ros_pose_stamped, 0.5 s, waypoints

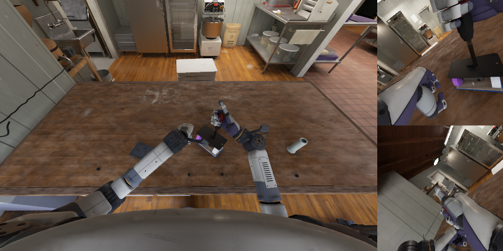R 475 -85 300, -11 97 21, 98 7 17, 0, tips 67 94 80, 21 42 77, 5 34 63, -11 32 60, -28 42 71. L 486 -9 129, 13 -11 -98, -97 17 -15, 3, tips 18 -34 106, 18 -60 107, 6 -44 74, -10 -40 66, -21 -39 60. Base. Head 0 52. Camera 125 0 699, 61 0 -79, 0 -100 0
right_pose: {position: {x: 0.4745, y: -0.0848, z: 0.3004}, orientation: {x: -0.377, y: -0.504, z: -0.567, w: 0.531}}
right_gripper: {position: 0.0000}
right_thumb: {thumb_x: 0.0674, thumb_y: 0.0944, thumb_z: 0.0796}
right_index: {index_x: 0.0214, index_y: 0.0421, index_z: 0.0765}
right_middle: {middle_x: 0.0053, middle_y: 0.0341, middle_z: 0.0632}
right_ring: {ring_x: -0.0109, ring_y: 0.0319, ring_z: 0.0603}
right_little: {little_x: -0.0278, little_y: 0.0420, little_z: 0.0708}
left_pose: {position: {x: 0.4864, y: -0.0088, z: 0.1286}, orientation: {x: -0.636, y: 0.766, z: -0.087, w: 0.015}}
left_gripper: {position: 0.0027}
left_thumb: {thumb_x: 0.0178, thumb_y: -0.0342, thumb_z: 0.1061}
left_index: {index_x: 0.0182, index_y: -0.0600, index_z: 0.1073}
left_middle: {middle_x: 0.0061, middle_y: -0.0438, middle_z: 0.0741}
left_ring: {ring_x: -0.0097, ring_y: -0.0401, ring_z: 0.0658}
left_little: {little_x: -0.0215, little_y: -0.0390, little_z: 0.0598}
base: {forward: 0.0000, left: 0.0000, turn_left: 0.000}
head: {pan: -0.001, tilt: 0.909}

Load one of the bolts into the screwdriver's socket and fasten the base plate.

right_pose: {position: {x: 0.4747, y: -0.0846, z: 0.3004}, orientation: {x: -0.378, y: -0.506, z: -0.566, w: 0.531}}
right_thumb: {thumb_x: 0.0645, thumb_y: 0.0959, thumb_z: 0.0799}
right_index: {index_x: 0.0215, index_y: 0.0417, index_z: 0.0739}
right_middle: {middle_x: 0.0053, middle_y: 0.0356, middle_z: 0.0602}
right_ring: {ring_x: -0.0110, ring_y: 0.0335, ring_z: 0.0579}
right_little: {little_x: -0.0279, little_y: 0.0424, little_z: 0.0699}
left_pose: {position: {x: 0.4793, y: -0.0073, z: 0.1269}, orientation: {x: -0.660, y: 0.747, z: -0.081, w: 0.017}}
left_thumb: {thumb_x: 0.0178, thumb_y: -0.0341, thumb_z: 0.1069}
left_index: {index_x: 0.0183, index_y: -0.0594, index_z: 0.1074}
left_middle: {middle_x: 0.0058, middle_y: -0.0439, middle_z: 0.0737}
left_ring: {ring_x: -0.0098, ring_y: -0.0405, ring_z: 0.0654}
left_little: {little_x: -0.0214, little_y: -0.0390, little_z: 0.0599}
base: {forward: 0.0000, left: -0.0001, turn_left: 0.000}
head: {pan: -0.002, tilt: 0.908}
